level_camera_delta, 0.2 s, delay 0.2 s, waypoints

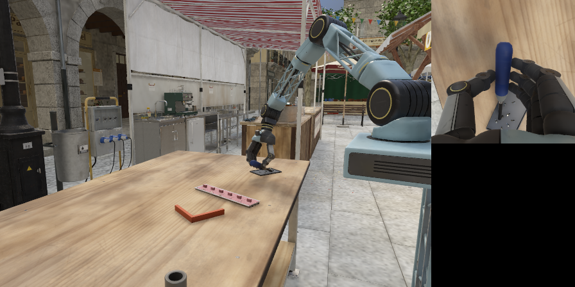R 217 341 1424, -25 92 -31, -78 0 62, 25, tips 0 -26 175, 30 23 178, 0 22 178, -30 22 178. Base. Camera 1177, 0 16 99, 100 0 0

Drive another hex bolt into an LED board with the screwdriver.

R477494505500512500485t500526489i500487496m500488496r500485494 B500500500
